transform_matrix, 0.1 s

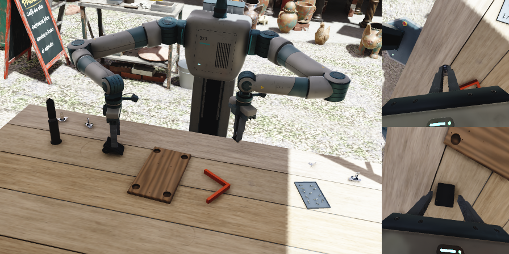R 554 -341 70, 0 0 -100, 97 24 0, 82. L 462 172 124, 0 1 -100, 77 64 1, 13. Base. Camera 1760 149 982, -83 -12 -54, -19 98 8
right matrix: -0.236 0.972 -0.004 0.554 0.972 0.236 0.002 -0.341 0.003 -0.003 -1.000 0.070; gripper: 0.082
left matrix: -0.641 0.768 -0.001 0.462 0.768 0.640 0.010 0.172 0.008 0.005 -1.000 0.124; gripper: 0.013
base: 0.000 0.000 0.000

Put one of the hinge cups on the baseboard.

right matrix: -0.236 0.972 -0.003 0.554 0.972 0.236 0.003 -0.341 0.003 -0.002 -1.000 0.070
left matrix: -0.452 0.892 0.002 0.482 0.892 0.452 0.002 0.105 0.000 0.003 -1.000 0.123; gripper: 0.000
